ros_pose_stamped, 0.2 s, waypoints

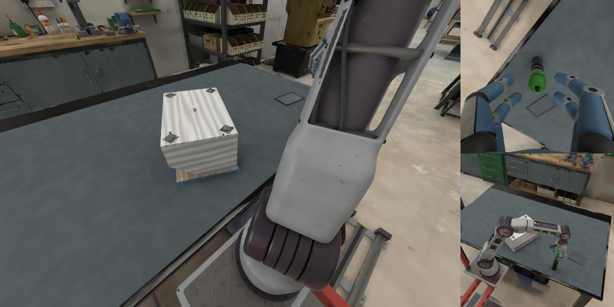R 554 -520 232, 0 0 -100, 70 72 0, 65, tips 19 -45 147, 18 37 147, -18 37 147, -18 -37 147. Base. Camera 311 138 436, 53 -45 -72, -65 -76 0
pose: {position: {x: 0.5539, y: -0.5200, z: 0.2318}, orientation: {x: 0.377, y: 0.926, z: 0.002, w: 0.001}}
gripper: {position: 0.0653}
thumb: {thumb_x: 0.0187, thumb_y: -0.0447, thumb_z: 0.1473}
index: {index_x: 0.0184, index_y: 0.0366, index_z: 0.1472}
middle: {middle_x: -0.0184, middle_y: 0.0367, middle_z: 0.1472}
ring: {ring_x: -0.0184, ring_y: -0.0367, ring_z: 0.1472}
base: {forward: 0.0000, left: 0.0000, turn_left: 0.000}

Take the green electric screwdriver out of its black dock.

pose: {position: {x: 0.5541, y: -0.5189, z: 0.2146}, orientation: {x: 0.377, y: 0.926, z: 0.001, w: 0.002}}
gripper: {position: 0.0696}
thumb: {thumb_x: 0.0187, thumb_y: -0.0434, thumb_z: 0.1469}
index: {index_x: 0.0184, index_y: 0.0432, index_z: 0.1468}
middle: {middle_x: -0.0184, middle_y: 0.0433, middle_z: 0.1467}
ring: {ring_x: -0.0184, ring_y: -0.0432, ring_z: 0.1468}
